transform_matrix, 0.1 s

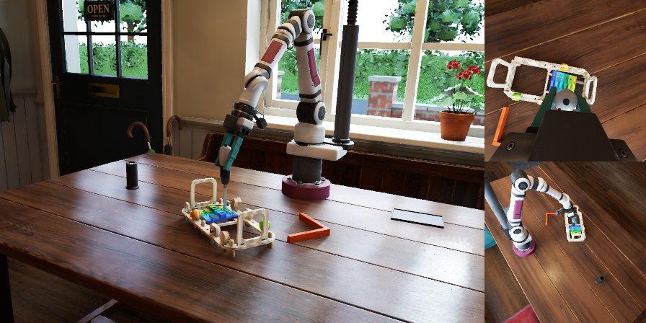R 396 -106 174, 36 -19 -91, -44 -90 1, 35. Camera 1375 488 471, -85 -46 -24, -49 87 3
matrix: 0.821 -0.440 0.365 0.396 -0.398 -0.898 -0.188 -0.106 0.410 0.009 -0.912 0.174; gripper: 0.035

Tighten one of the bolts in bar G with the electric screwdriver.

matrix: 0.821 -0.441 0.363 0.396 -0.400 -0.897 -0.186 -0.105 0.408 0.008 -0.913 0.170; gripper: 0.025
